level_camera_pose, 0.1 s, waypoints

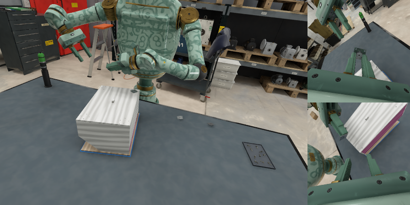R -310 266 832, 59 79 -15, -55 25 -80, 42. L -184 299 810, -90 36 26, 44 70 57, 16. Base. Camera 574, 5 51 86, 100 -10 0
R422566458559579485445525420042 L454575452410536526544570557016 B500500500

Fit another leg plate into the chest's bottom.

R415569458541590489432522430042 L453576453414544526551578536013
